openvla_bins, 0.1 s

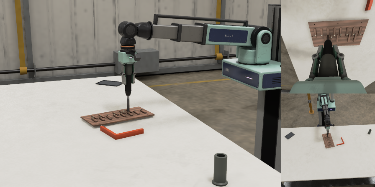R -56 -59 1904, 0 97 26, -87 13 -48, 29. Base. Camera 601, -1 -97 -26

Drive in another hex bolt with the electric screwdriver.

128 130 128 128 128 128 0 128 128 128
